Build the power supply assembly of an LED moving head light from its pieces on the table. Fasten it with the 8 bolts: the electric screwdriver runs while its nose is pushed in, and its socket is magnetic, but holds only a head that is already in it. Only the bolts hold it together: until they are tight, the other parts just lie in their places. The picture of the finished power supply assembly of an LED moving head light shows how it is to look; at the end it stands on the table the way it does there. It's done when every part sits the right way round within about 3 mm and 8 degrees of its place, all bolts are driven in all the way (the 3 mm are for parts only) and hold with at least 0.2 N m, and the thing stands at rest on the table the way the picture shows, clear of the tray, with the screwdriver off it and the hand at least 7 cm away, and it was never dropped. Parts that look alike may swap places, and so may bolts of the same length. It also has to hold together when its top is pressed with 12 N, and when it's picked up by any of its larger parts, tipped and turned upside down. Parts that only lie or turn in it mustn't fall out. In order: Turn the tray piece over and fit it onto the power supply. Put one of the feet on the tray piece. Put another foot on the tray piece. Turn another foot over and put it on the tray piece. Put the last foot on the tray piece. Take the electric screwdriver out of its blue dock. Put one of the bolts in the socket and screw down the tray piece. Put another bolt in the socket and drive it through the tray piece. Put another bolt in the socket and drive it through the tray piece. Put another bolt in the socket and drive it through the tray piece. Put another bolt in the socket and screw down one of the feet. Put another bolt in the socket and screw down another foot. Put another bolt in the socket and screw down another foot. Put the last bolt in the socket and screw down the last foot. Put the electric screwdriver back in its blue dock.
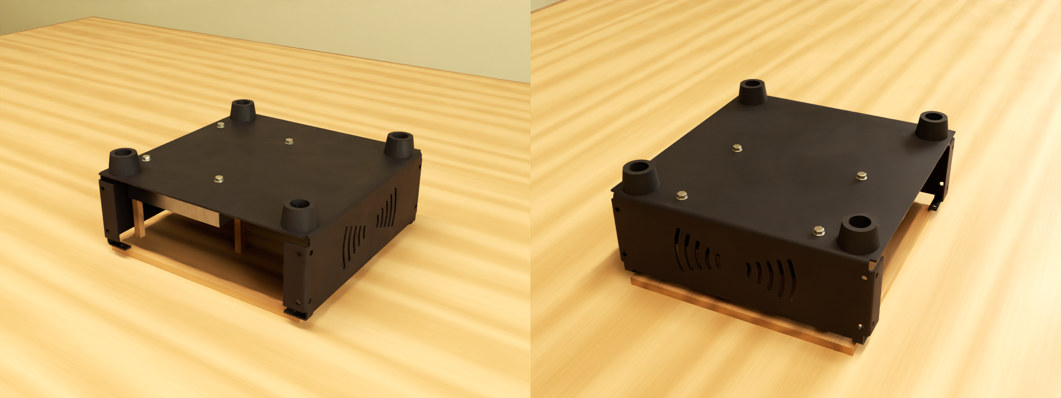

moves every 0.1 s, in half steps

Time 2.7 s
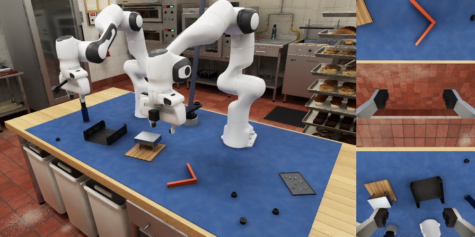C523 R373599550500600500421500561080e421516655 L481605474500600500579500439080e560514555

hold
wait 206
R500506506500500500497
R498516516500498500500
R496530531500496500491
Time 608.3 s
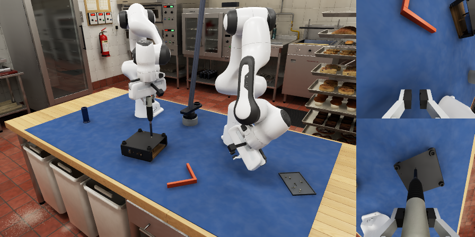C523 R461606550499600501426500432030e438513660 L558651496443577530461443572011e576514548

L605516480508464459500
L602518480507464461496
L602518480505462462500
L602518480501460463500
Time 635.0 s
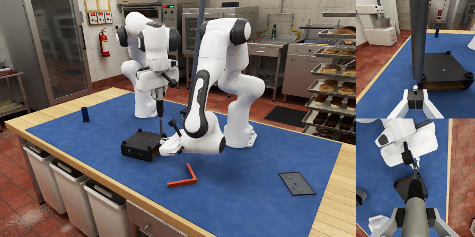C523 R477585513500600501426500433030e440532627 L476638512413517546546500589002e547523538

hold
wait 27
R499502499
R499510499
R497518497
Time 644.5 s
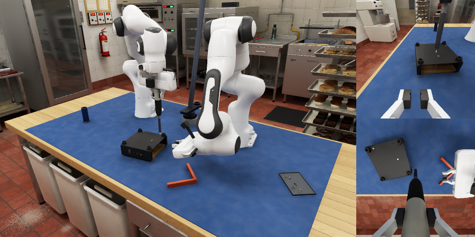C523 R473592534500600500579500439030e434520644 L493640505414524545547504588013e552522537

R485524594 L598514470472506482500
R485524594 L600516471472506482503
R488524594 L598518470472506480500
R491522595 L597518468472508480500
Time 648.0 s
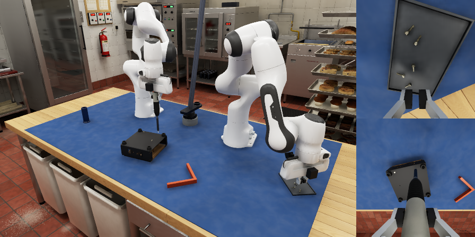C523 R468606565500600500579500439030e445511675 L621667468500600500596500527009e571529520

hold
hold
hold
hold
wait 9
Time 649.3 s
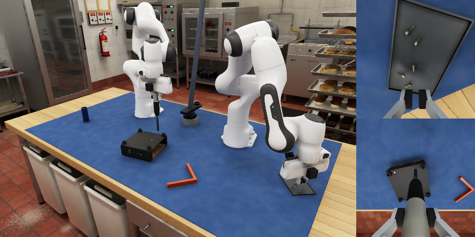C523 R468606565500600500579500439030e445511675 L621667468500600500596500527009e571529520

hold
hold
R499502501
R499506501
R499512501
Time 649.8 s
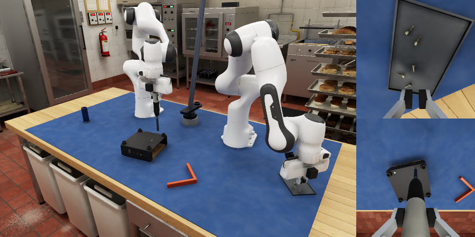C523 R468607565500600500579500439030e445511675 L621667468500600500596500527009e571529520

R500514500
R500514500
R500510500
R500508503
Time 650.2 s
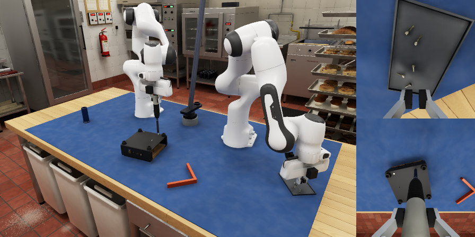C523 R467610565500600500579500439030e445511673 L621667468500600500596500527009e571529520

R500508500
R500506500
R499504499
hold
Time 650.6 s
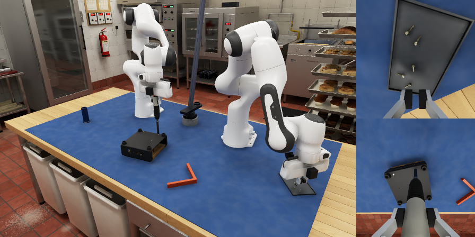C523 R467611566500600500579500439030e444511673 L621667468500600500596500527009e571529520

R501500499
R504500502
R503502506
R498502504
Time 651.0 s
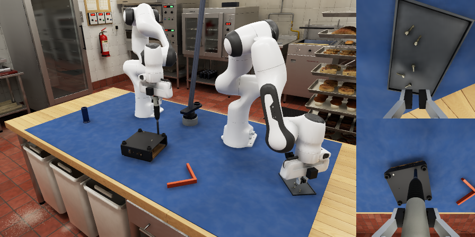C523 R468611566500600499579500439030e445511673 L621667468500600500596500527009e571529520

R494502503
R494502500
R497502497
R502500496
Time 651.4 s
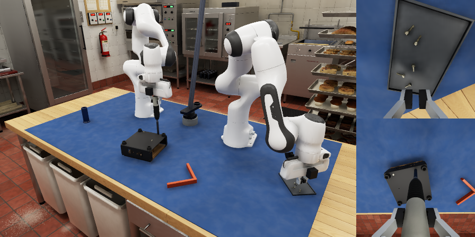C523 R467611566501600499579499439030e444511673 L621667468500600500596500527009e571529520

R503500497
R504500502
R501500504
hold
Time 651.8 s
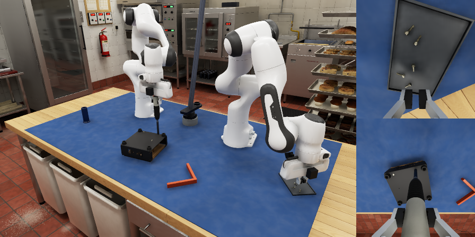C523 R468611566500600499579500439030e445511673 L621667468500600500596500527009e571529520

R497500503
R497500500
R499500499
hold
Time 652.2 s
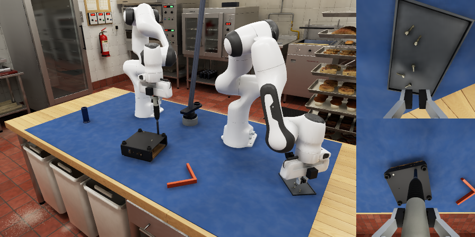C523 R467611566500600499579499439030e445511673 L621667468500600500596500527009e571529520

hold
hold
hold
hold
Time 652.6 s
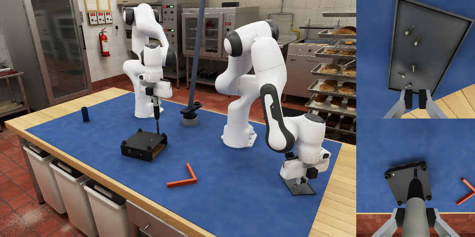C523 R467611566500600499579499439030e444511673 L621667468500600500596500527009e571529520

Re483498494
hold
hold
hold
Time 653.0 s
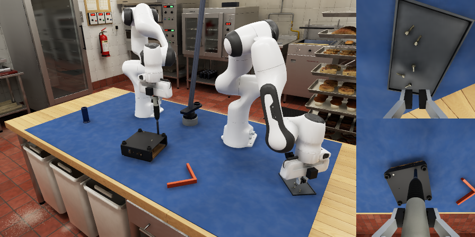C523 R467611566500600499579500439030e442511672 L621667468500600500596500527009e571529520

hold
hold
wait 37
R500502500
R500504500
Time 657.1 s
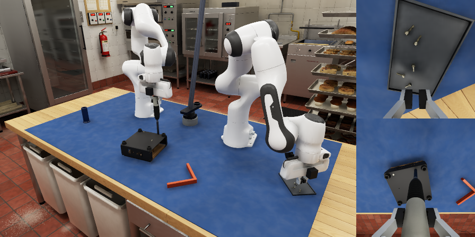C523 R467611566500600499579500439030e442511672 L621667468500600500596500527009e571529520

R500506500
R500508503
hold
R500508503
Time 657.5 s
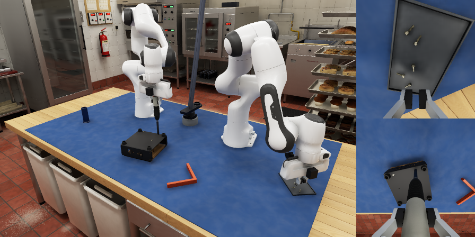C523 R467612566500600499579499439030e442511672 L621667468500600500596500527009e571529520

hold
hold
R498506504
hold
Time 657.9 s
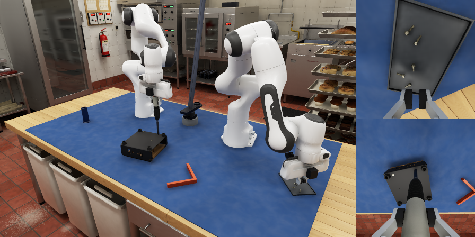C523 R467612566500600499579499439030e442511672 L621667468500600500596500527009e571529520

hold
hold
R499508501
R499510501
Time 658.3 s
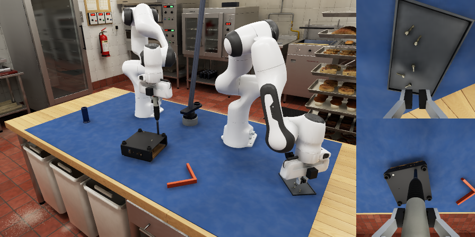C523 R467612566500600499579499439030e442511672 L621667468500600500596500527009e571529520

hold
hold
R500508503
R500510503
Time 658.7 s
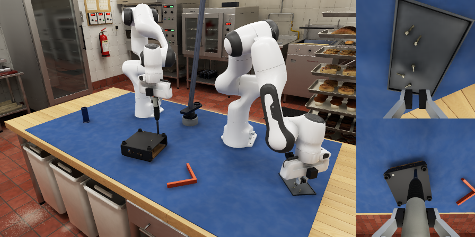C523 R467612566500600499579499439030e442511672 L621667468500600500596500527009e571529520

hold
hold
hold
R499510501
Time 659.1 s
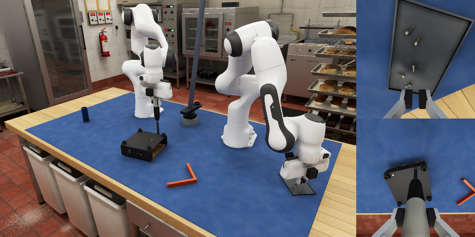C523 R467613566500600499579499439030e442511672 L621667468500600500596500527009e571529520

hold
hold
hold
hold
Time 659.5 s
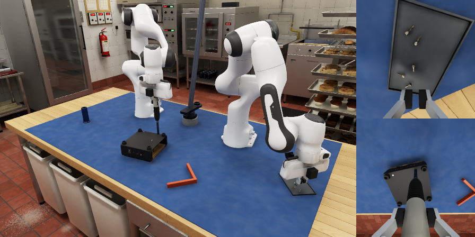C523 R467613566500600499579499439030e442511672 L621667468500600500596500527009e571529520

R498510504
hold
hold
hold
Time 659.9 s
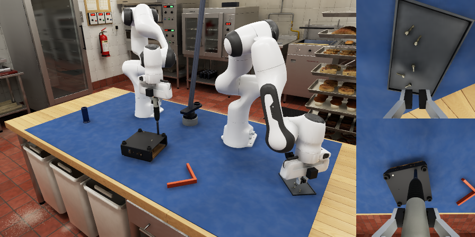C523 R467613566500600499579499439030e442511672 L621667468500600500596500527009e571529520

R500510503
hold
hold
hold
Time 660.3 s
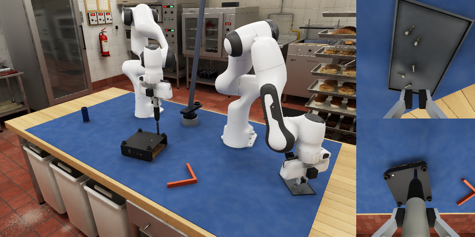C523 R467613566500600499579499439030e442511672 L621667468500600500596500527009e571529520

hold
R499510501
L500502503500502500500
L494508514500508500500
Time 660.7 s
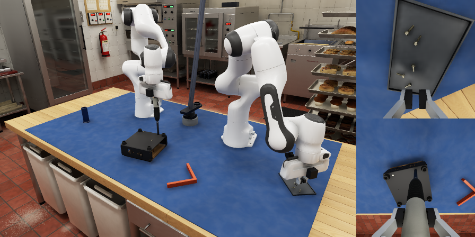C523 R467613566500600499579499439030e442511671 L621667468500600500596500527009e571529520

L490514524500514500500
L488520528500514500500
L490524524499512501500
R500510503 L494522514
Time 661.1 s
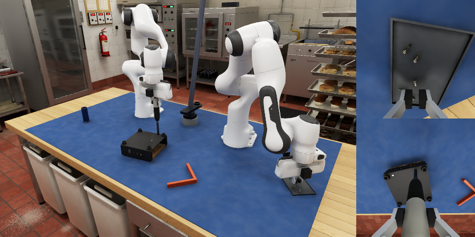C523 R467613566500600499579499439030e442511671 L619671473500600499598500517009e573529520

L498516504500502500500
L499508499
L500506500
hold
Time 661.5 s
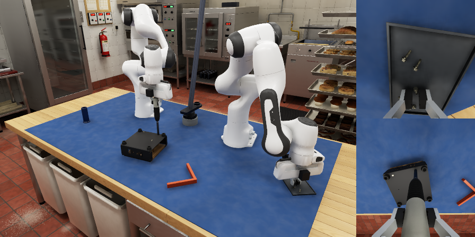C523 R468614566500600499579499439030e442511671 L618674474500600499599500516009e573530518

R497510503 L500504500
hold
L500502500
hold
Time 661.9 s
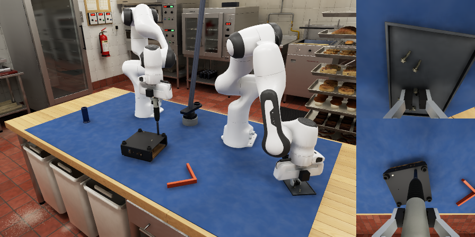C523 R467614566500600499579499439030e442511671 L618674474500600499599500516009e574531518

R500510503 L500500500500500500503
L500500500500500500503
L500500500500500500496
hold
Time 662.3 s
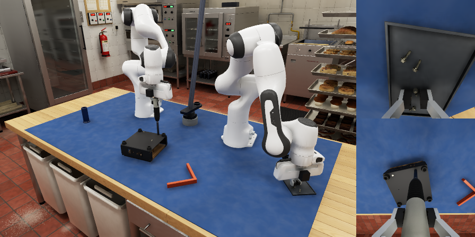C523 R467614566500600499579499439030e442511671 L618674474500600499599500516008e574531518

hold
hold
L500500506
L500500511500500500497
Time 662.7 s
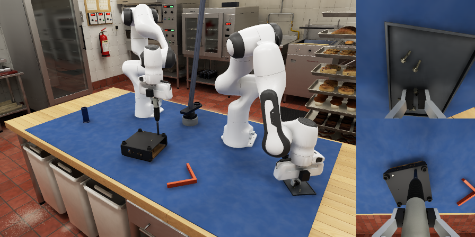C523 R467614566500600499579499439030e442511671 L618674474500600500599500516006e574530518

L500500514
L498500507500500500505
hold
hold
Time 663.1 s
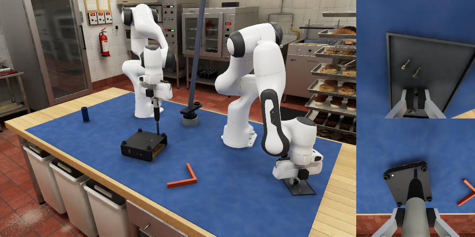C523 R467614566500600499579499439030e442511671 L618674476500600499599500517006e574530518

L500500500500500500514
L500500500500500500506
hold
hold
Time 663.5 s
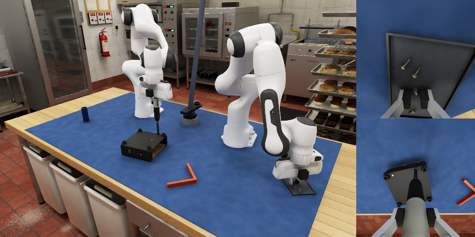C523 R467614566500600499579499439030e442511671 L618674476500600500599500517012e574530518

hold
hold
L501494499
L501482499
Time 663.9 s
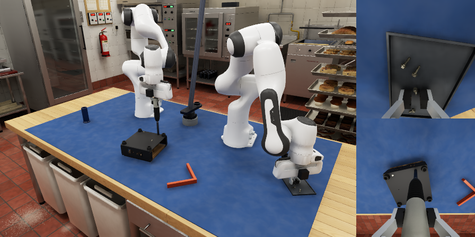C523 R467614566500600499579499439030e442511671 L618673476500600500599500516012e574530519

L503472492500500500503
L505472482
L505478473500500500497
L505484473
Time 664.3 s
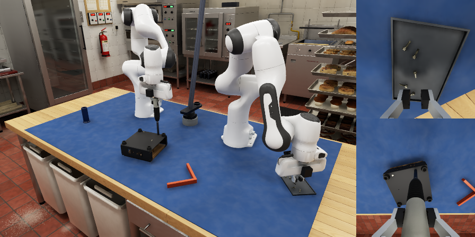C523 R467614566500600499579499439030e442511671 L619668471500600499599500517014e573527522

L503490480
hold
hold
hold
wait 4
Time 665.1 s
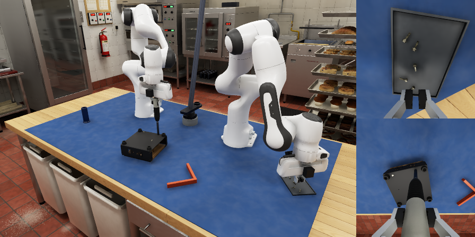C523 R467614566500600499579499439030e442511671 L620667470500600499599500517008e572527522

hold
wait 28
L498506507
L495514515
L494522520
